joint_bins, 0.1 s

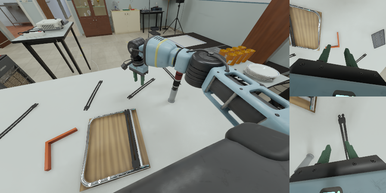R joints 120 15 -90 48 -91 90 -86, 675 -171 119, 1 0 -100, 88 48 1, 46. L joints 140 68 -82 120 111 -109 50, 395 325 289, -1 0 -100, 10 100 0, 44. Torso joints 360. Base. Head -21 47. Camera 201 -32 502, 64 -24 -73, -35 -94 0

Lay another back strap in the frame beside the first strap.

128 131 128 134 128 128 130 107 129 128 129 130 129 128 130 102 128 137 135 128 128 128
